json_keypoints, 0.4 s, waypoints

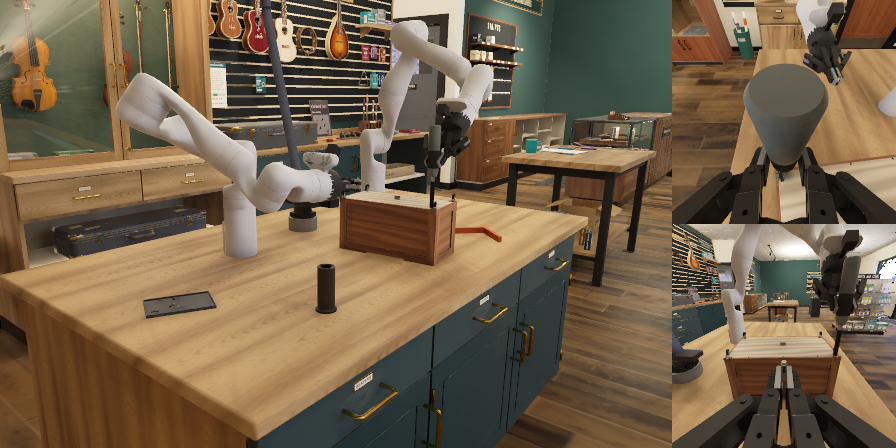R 416 -255 239, -9 99 -11, 100 9 0, 3. L 535 -51 296, 0 -77 -64, -100 0 0, 30. Camera 1226 -1304 464, -62 75 -24, 77 64 1
{"right": {"points": [426.1, -373.8, 252.2, 404.5, -256.0, 239.1, 427.0, -254.0, 239.1]}, "left": {"points": [535.4, 41.1, 372.5, 510.1, -50.9, 295.7, 560.1, -51.2, 295.7]}}

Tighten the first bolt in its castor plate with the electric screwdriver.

{"right": {"points": [426.1, -373.9, 252.2, 404.2, -256.0, 239.1, 427.2, -254.0, 239.1]}, "left": {"points": [537.3, 40.6, 371.4, 527.0, -51.4, 294.3, 547.0, -51.5, 294.3]}}
